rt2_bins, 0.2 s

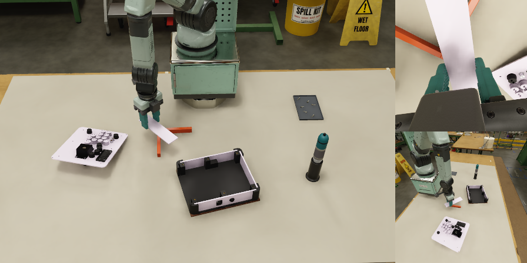R 256 -203 87, -1 0 -100, 68 -73 0, 43. Camera 1419 -57 1168, -71 2 -70, 2 100 0

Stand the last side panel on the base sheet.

0 160 141 132 127 127 104 157
